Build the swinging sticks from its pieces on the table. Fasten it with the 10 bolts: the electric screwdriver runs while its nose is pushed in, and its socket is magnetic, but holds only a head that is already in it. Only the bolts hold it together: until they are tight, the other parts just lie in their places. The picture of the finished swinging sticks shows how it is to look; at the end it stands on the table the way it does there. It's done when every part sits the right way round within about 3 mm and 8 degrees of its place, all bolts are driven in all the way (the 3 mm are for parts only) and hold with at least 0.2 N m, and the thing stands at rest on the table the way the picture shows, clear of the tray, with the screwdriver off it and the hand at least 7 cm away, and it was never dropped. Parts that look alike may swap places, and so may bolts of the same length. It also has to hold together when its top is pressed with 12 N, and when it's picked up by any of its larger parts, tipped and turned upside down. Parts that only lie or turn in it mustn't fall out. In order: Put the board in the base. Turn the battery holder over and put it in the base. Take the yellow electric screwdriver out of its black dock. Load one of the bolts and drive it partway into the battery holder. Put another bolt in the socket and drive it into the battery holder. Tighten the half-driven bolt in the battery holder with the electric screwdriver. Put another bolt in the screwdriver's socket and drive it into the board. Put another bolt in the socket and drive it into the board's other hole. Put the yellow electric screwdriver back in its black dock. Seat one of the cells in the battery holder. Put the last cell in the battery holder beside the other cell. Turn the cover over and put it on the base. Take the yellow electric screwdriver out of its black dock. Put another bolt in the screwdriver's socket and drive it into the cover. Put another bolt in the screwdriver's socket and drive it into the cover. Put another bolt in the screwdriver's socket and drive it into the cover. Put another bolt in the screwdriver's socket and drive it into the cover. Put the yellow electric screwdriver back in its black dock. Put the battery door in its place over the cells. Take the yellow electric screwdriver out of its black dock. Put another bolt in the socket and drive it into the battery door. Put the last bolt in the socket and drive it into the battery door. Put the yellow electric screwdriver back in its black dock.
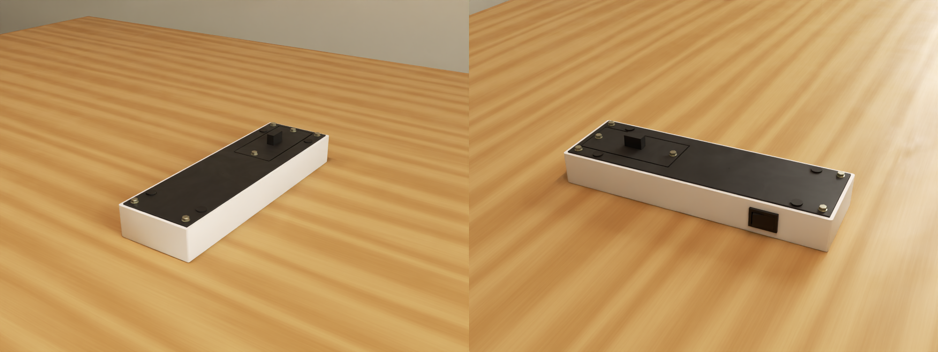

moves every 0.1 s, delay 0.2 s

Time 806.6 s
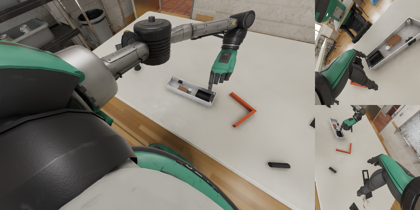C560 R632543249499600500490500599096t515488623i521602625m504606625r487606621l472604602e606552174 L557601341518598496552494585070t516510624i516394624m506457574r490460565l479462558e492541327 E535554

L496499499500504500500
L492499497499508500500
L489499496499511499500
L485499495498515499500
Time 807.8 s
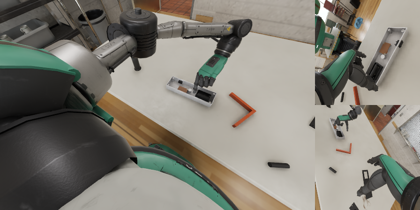C560 R635542246499600500490500600096t515488623i521602625m504606625r487606621l472605602e609551171 L548600332517597483586494551072t515512623i516394624m506456574r490460566l478461559e486536330 E535554

L483509494498518499500
L486509495498515499500
L488511495498512500500
L493510497499508500500
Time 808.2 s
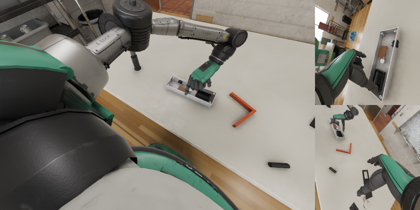C560 R632543249499600500490500599096t515488623i521602625m504606625r487606621l472605602e606552174 L537605333512596477596494527072t515512623i516394624m506456574r490460566l478461559e478533335 E535554

L496509499500504500500
L499507500
L499506500
hold
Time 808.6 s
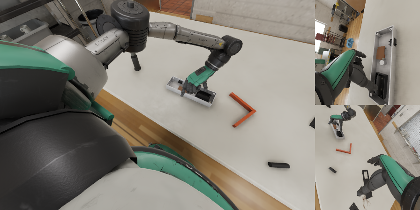C560 R632543249499600500490500599096t515488623i521602625m504606625r487606621l472604602e606552174 L534609331510596474599494515072t515512623i516394624m506456574r490460566l478461559e477535335 E535554

hold
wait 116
L500501500
L500503500
L500505499
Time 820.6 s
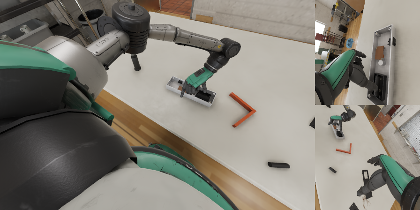C560 R632543249499600500490500599096t515488623i521602625m504606625r487606621l472605602e606552174 L533610331510596474599494515072t515512623i516394624m506456574r490460566l478461559e477536335 E535554

L500506499
L500505500
L500504500
L500502500
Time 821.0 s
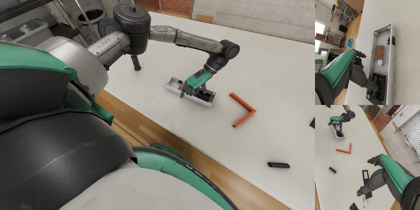C560 R632543249499600500490500599096t515488623i521602625m504606625r487606621l472604602e606552174 L533612331510596474599494515072t515512623i516394624m506456574r490460566l478461559e477537335 E535554

L500502500
hold
hold
hold
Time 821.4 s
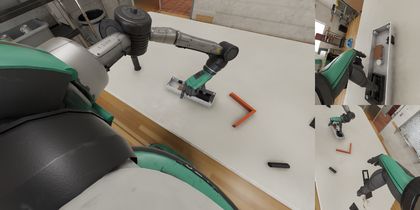C560 R632543249499600500490500599096t515488623i521602625m504606625r487606621l472604602e606552174 L533614331510596474599494515072t515512623i516394624m506456574r490460566l478461559e478537334 E535554

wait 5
L500500500
L500501499
hold
hold
L499501500
hold
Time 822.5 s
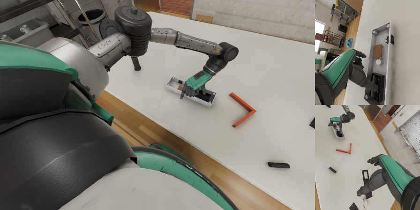C560 R632543249499600500490500599096t515488623i521602625m504606625r487606621l472605602e606552174 L534614331510596474599494515072t515512623i516394624m506456574r490460566l478461559e478537334 E535554

hold
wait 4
Le498506500
hold
hold
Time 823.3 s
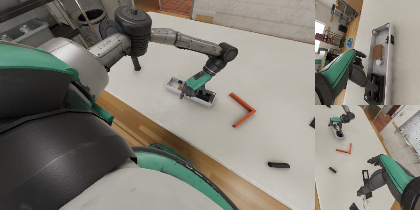C560 R632543249499600500490500599096t515488623i521602625m504606625r487606621l472604602e606552174 L533614331510596474599494515072t515512623i516394624m506456574r490460566l478461559e478538334 E535554

hold
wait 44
L500500499
hold
L499500499
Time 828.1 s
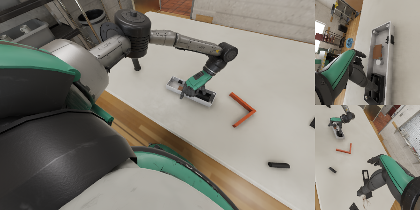C560 R632543249499600500490500599096t515488623i521602625m504606625r487606621l472604602e606552174 L533614331510596474599494515072t515512623i516394624m506456574r490460566l478461559e477539334 E535554

L499500499
L499501499
hold
hold
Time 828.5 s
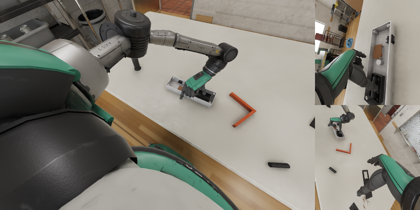C560 R632543249499600500490500599096t515488623i521602625m504606625r487606621l472604602e606552174 L533614331510596474599494515072t515512623i516394624m506456574r490460566l478461559e477539334 E535554

hold
hold
Lt500499500
hold
Lt500498500
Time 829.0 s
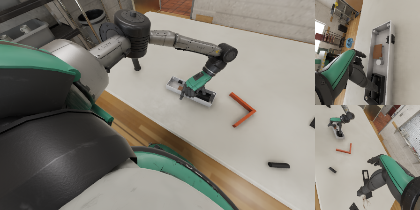C560 R632543249499600500490500599096t515488623i521602625m504606625r487606621l472605602e606552174 L533615330510596474599494515073t515513622i516394624m506456574r490460566l478461559e477539334 E535554

Le498506500
hold
Lt500501501
L500499500
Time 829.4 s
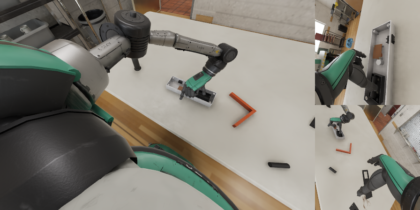C560 R632543249499600500490500599096t515488623i521602625m504606625r487606621l472605602e606552174 L533615330510596474599494515071t515511622i516394624m506456574r490460566l478461559e477540334 E535554

hold
hold
hold
hold
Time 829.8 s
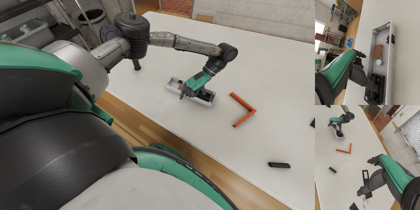C560 R632543249499600500490500599096t515488623i521602625m504606625r487606621l472605602e606552174 L533614330510596474599494515072t515512623i516394624m506456574r490460566l478461559e476540334 E535554

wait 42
L499500499
L499501498
hold
L499500499
L499500499t499499500
L499500498
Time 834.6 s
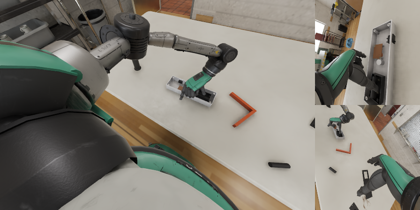C560 R632543249499600500490500599096t515488623i521602625m504606625r487606621l472604602e606552174 L533615330510596474599494515073t516513623i516394624m506456574r490460566l478461559e476541334 E535554

L499499499
L499499499
Lt499498501
L499500499t500499500
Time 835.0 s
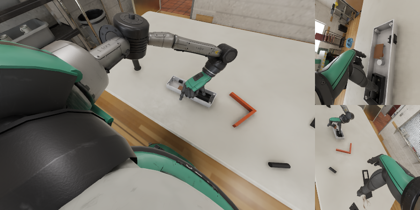C560 R632543249499600500490500599096t515488623i521602625m504606625r487606621l472605602e606552174 L532615329510596474599494515073t516513623i516394624m506456574r490460566l478461559e476541335 E535554

hold
hold
L500500500t501499500
hold
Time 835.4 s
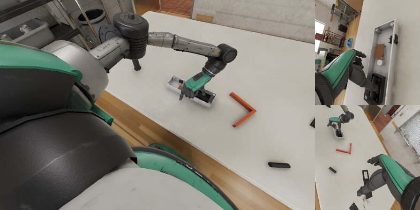C560 R632543249499600500490500599096t515488623i521602625m504606625r487606621l472604602e606552174 L532615329510596474599494515072t515512623i516394624m506456574r490460566l478461559e475540335 E535554

hold
Lt501500500e498509499
Lt501500500
Lt499500500
Lt500500501
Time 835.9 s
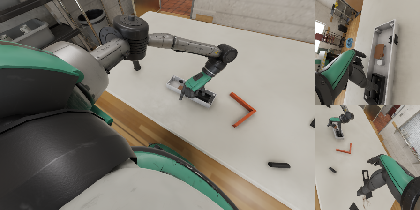C560 R632543249499600500490500599096t515488623i521602625m504606625r487606621l472604602e606552174 L532615329510596474599494515072t517512623i516394624m506456574r490460566l478461559e475542335 E535554

Lt499500501
Lt499500500
hold
hold
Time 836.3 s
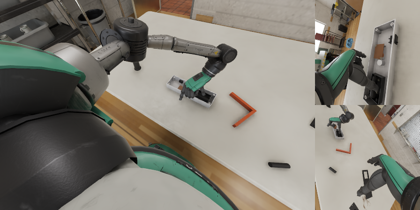C560 R632543249499600500490500599096t515488623i521602625m504606625r487606621l472604602e606552174 L532615329510596474599494515072t516513623i516394624m506456574r490460566l478461559e475543334 E535554

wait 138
Rt500504501i499500500m500498501
Rt502524501i497490502m500479499r500490502l500498501
Rt504547486i496468503m500456486r501459495l501476507
Rt505549465i497457500m501445462r502437467l504446496
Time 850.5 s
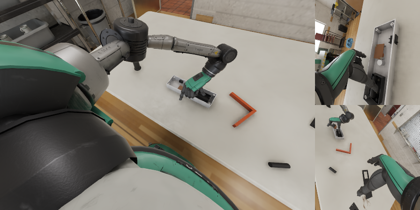C560 R632543249499600500490500599096t515489623i521602626m504606625r487606621l472604602e606552174 L532615329510596474599494515072t515512623i516394624m506456574r490460566l478461559e475543334 E535554

Rt504531460i499463497m502460456r503448449l506439469
Rt502511471r502476456l505462452
Ri500496499m501496487l500489465
Rt500501495i500497499m500499494l499500485
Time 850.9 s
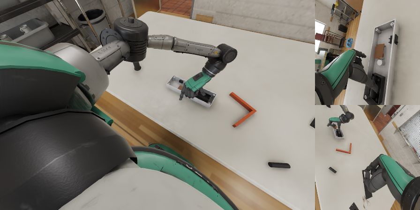C560 R632543249499600500490500599000t520543595i517556627m505548591r489543591l477550597e606552174 L532615329510596474599494515072t515512623i516394624m506456574r490460566l478461559e475543334 E535554

Rt500500497m500500495r500501495l500500495
hold
hold
hold
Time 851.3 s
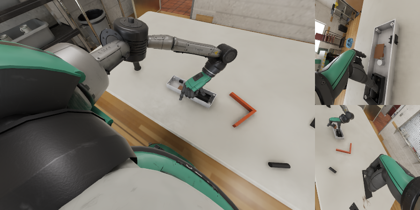C560 R632543249499600500490500599000t521545582i517550625m506543577r490539570l477539562e606552174 L532615329510596474599494515072t515512623i516394624m506456574r490460566l478461559e475543334 E535554

R500500501
R498502504500501500500
R496504510500502500500
R493509519500504500500
R490513527501506500500
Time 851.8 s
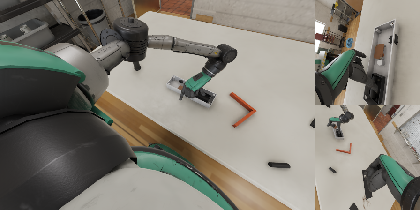C560 R631543250499600500490500600000t521544581i517548625m506544574r490540566l478538560e606552174 L532615329510596474599494515072t515512623i516394624m506456574r490460566l478461559e475543334 E535554

R486517534501508500500
R484519538502509500500
R482521540502510500500
R480522539503510500500
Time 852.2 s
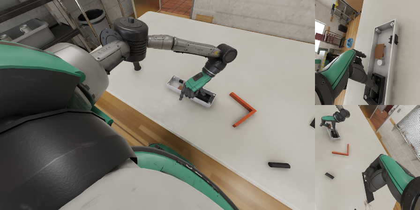C560 R628548260499600500498500600000t521544581i517548625m506544574r490540566l478538560e607552175 L532615329510596474599494515072t515512623i516394624m506456574r490460566l478461559e475543334 E535554

R478522538504510500500
R476522538504510501500
R475523538505511501500
R473524537506511500500
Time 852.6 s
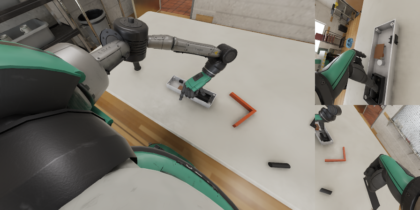C560 R620557275499600503511497599000t521544581i517548625m506544574r490540566l478538560e608552178 L532615329510596474599494515072t515512623i516394624m506456574r490460566l478461559e475543334 E535554

R471525534506512500500
R468526532507512500500
R466526530507512499500
R464526527508512499500
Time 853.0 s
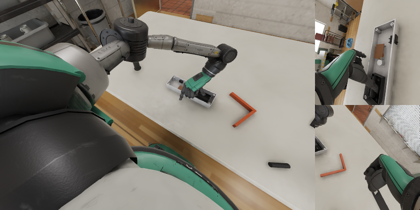C560 R609567290499600509527491596000t521544581i517548625m506544574r490540566l478538560e608558186 L532615329510596474599494515072t515512623i516394624m506456574r490460566l478461559e475543334 E535554

R464526524508512498500
R462527522509511498500
R461526520509511498500
R460526518510512498500
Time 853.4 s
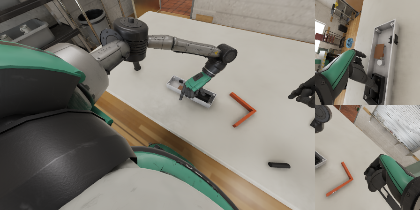C560 R596578301503598519542482589000t521544581i517548625m506544574r490540566l478538560e603569194 L532615329510596474599494515072t515512623i516394624m506456574r490460566l478461559e475543334 E535554

R459525515510512497500
R457525513510512496500
R457524510510511495500
R457524508510511495500
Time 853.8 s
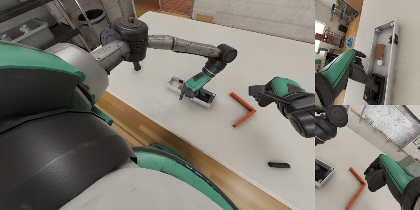C560 R582587308508595529554471579000t521544581i517548625m506544574r490540566l478538560e593582202 L532615329510596474599494515072t515512623i516394624m506456574r490460566l478461559e475543334 E535554

R460523506510510495500
R463522506509508496500
R470520506506506497500
R476519506504504498500
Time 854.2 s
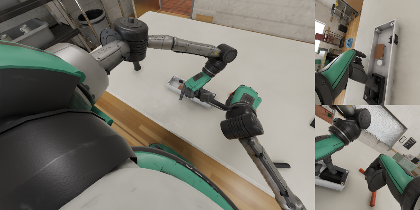C560 R565596313519590540563458565000t521544581i517548625m506544574r490540566l478538560e578592206 L532615329510596474599494515072t515512623i516394624m506456574r490460566l478461559e475543334 E535554

R484516507
R489514506e494501506
R493510505
R496507503
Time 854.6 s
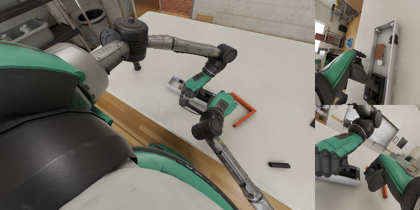C560 R554604315526585545566450557000t521544581i517548625m506544574r490540566l478538560e569596209 L532615329510596474599494515072t515512623i516394624m506456574r490460566l478461559e475543334 E535554

R498503501
hold
hold
hold
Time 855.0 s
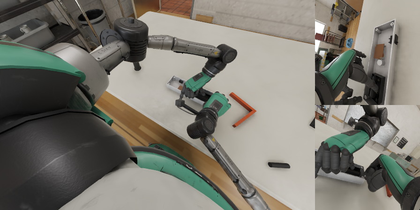C560 R551609317526585545566450557000t521544581i517548625m506544574r490540566l478538560e568597210 L532615329510596474599494515072t515512623i516394624m506456574r490460566l478461559e475543334 E535554

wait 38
R500501500
R500503501
R501505501
R501506501
R501506500
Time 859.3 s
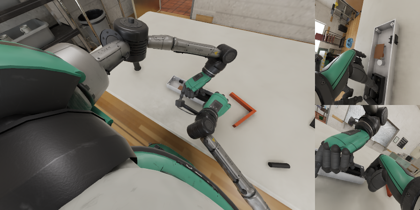C560 R551609317525585545566450557000t521544581i517548625m506544574r490540566l478538560e568597210 L532615329510596474599494515072t515512623i516394624m506456574r490460566l478461559e475543334 E535554

R500505500
R500503500
hold
hold
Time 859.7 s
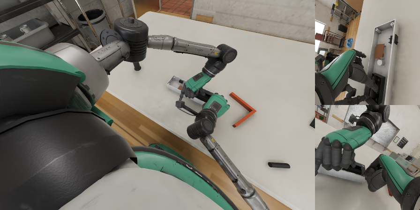C560 R551611318525585545566450557000t521544581i517548625m506544574r490540566l478538560e568597210 L532615329510596474599494515072t515512623i516394624m506456574r490460566l478461559e475543334 E535554

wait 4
R500501500
R500503500
R500504499
R500503499
R500503500
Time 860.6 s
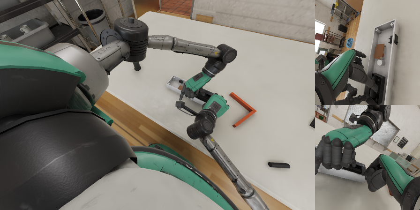C560 R551612318525585545566450557000t521544581i517548625m506544574r490540566l478538560e568597210 L532615329510596474599494515072t515512623i516394624m506456574r490460566l478461559e475543334 E535554

R500503500
R500504500
Ri500499500
R500505500
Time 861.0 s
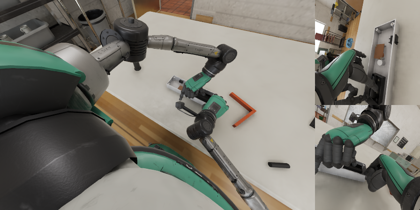C560 R555612315526585546566450556000t521544581i517549625m506544574r490540566l478538560e571596206 L536614326510596474599494514072t515512623i516394624m506456574r490460566l478461559e479542332 E535554

Ri500498499
hold
hold
Ri500499500
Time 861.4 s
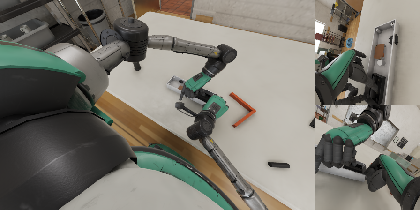C560 R555612315526585546566450556000t521544581i517549625m506544574r490540566l478538560e571596206 L536614326510596474599494514072t515512623i516394624m506456574r490460566l478461559e479542332 E535554

hold
Ri500501500
Ri500499500e465511483
R500505500
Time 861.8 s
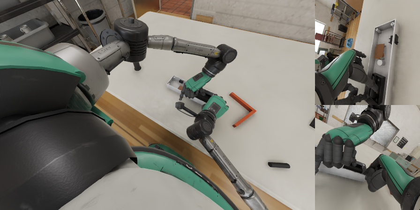C560 R555612314526585546566450556000t521544580i517548625m506544574r490540566l478538560e571596206 L536614326510596474599494514072t515512623i516394624m506456574r490460566l478461559e479542332 E535554

Ri500500501
Ri500497499
hold
R500504501
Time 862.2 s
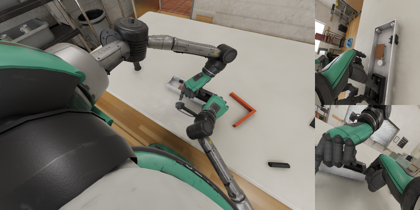C560 R555612314526585545566450556000t521544580i517549625m506544574r490540566l478538560e563599202 L536614326510596474599494514072t515513623i516394624m506456574r490460566l478461559e479542332 E535554

hold
R500505500
hold
R500505500
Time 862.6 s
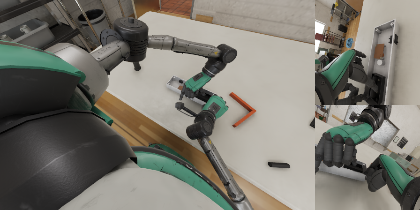C560 R551614318526585546566450556000t521544580i517548624m506544574r490540566l478538560e559600205 L532615329510596474599494515072t515513623i516394624m506456574r490460566l478461559e475543334 E535554

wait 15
Ri500499500
hold
hold
hold
hold
hold
hold
hold
hold
Ri501498499
hold
Ri501496499
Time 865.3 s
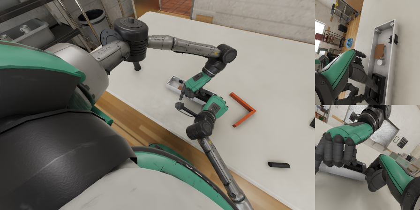C560 R555612315526585546566450556000t521544580i517548625m506544574r490540566l478538560e562599202 L536614326510596474599494514072t515513623i516394624m506456574r490460566l478461559e479542332 E535554

R500506501
Ri500495498
Ri500497499
R500506500
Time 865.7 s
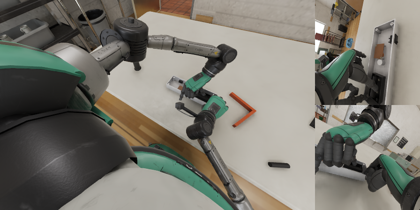C560 R555612315526585546566450556000t521544580i518548625m506544574r490540566l478538560e562599202 L536614326510596474599494514072t515513623i516394624m506456574r490460566l478461559e479542332 E535554

Ri500496499
Ri500497499
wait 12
Ri500496499
hold
hold
hold
hold
hold
hold
hold
hold
Ri501496499
hold
L500501500
hold
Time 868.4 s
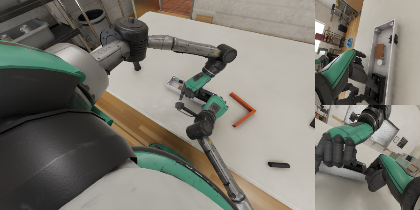C560 R555612315526585546566450556000t521544580i517548625m506544574r490540566l478538560e562599202 L536614326510596474599494514072t515513623i516394624m506456574r490460566l478461559e479542332 E535554

L500501499
Ri500497499
hold
L499501500
hold
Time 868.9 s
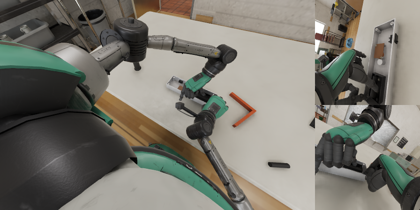C560 R555613315526585546566450556000t521544580i518547624m506544574r490540566l478538560e562599202 L536614326510596474599494514073t516513622i516394624m506456574r490460566l478461559e479542332 E535554

L500500500t499499500
L500500499
Lt499499500
Ri500498499 L499500499
Lt498500500
